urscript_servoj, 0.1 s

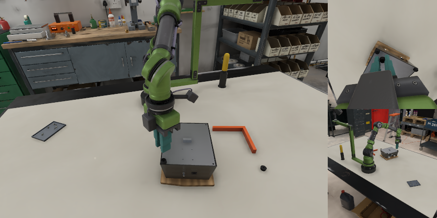R joints -16 34 -34 86 -2 78 24, 466 -64 142, 1 0 -100, -93 -37 -1, 16. Camera 825 -128 505, -82 16 -56, 22 97 -4
servoj([-0.2710, 0.5875, -0.5891, 1.5034, -0.0431, 1.3651, 0.4218])
rq_move(210)

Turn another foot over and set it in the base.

servoj([-0.3156, 0.6379, -0.5345, 1.4060, -0.0696, 1.4053, 0.3930])
rq_move(223)
